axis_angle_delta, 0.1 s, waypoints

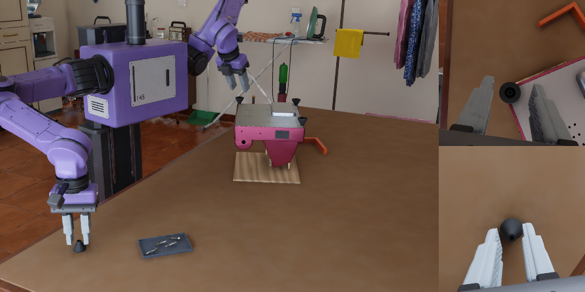R 463 -538 31, 0 0 -100, -72 -70 0, 26. L 334 199 246, -5 49 -87, 100 8 -1, 42. Base. Camera 1325 -1069 587, -61 72 -33, 76 65 1

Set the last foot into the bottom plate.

right rotation: -0.12 -0.87 -0.48 0.1; gripper: 0.9
left position: 0.0 -0.1 -0.1; rotation: -0.04 0.61 0.79 0.1
base: 0.0 0.0 0.0
